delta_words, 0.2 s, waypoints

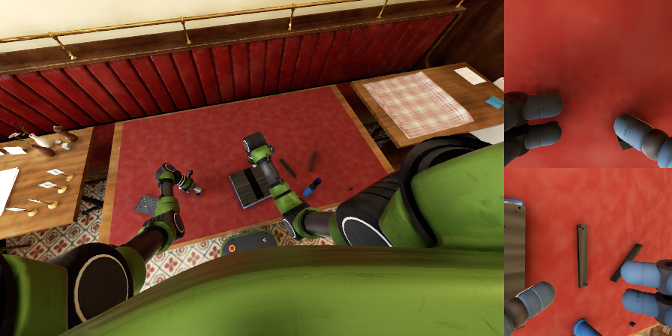R 80 779 453, 50 76 41, 59 -65 48, 47, tips 0 -32 130, 12 31 131, -12 32 131. L -352 969 326, 0 100 -1, 98 0 -22, 36, tips 0 27 129, 12 -26 131, -12 -26 131. Base. Camera 1737, 0 90 44, 100 0 0

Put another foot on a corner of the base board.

R right 0 open 1t500500500i500500500m500499500 L right 2 near 5 tipaway 0 close 1t500500500i500500500m500500500 B500500500
